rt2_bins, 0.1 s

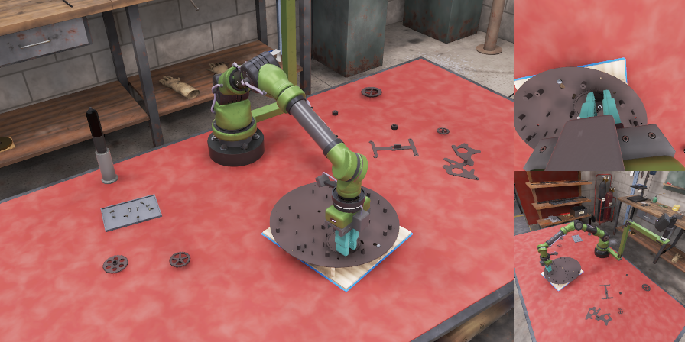R 556 -14 60, 0 1 -100, 22 -97 -1, 17. Camera 1238 -579 917, -72 37 -59, 50 87 -6

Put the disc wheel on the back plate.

0 128 129 128 128 128 128 255
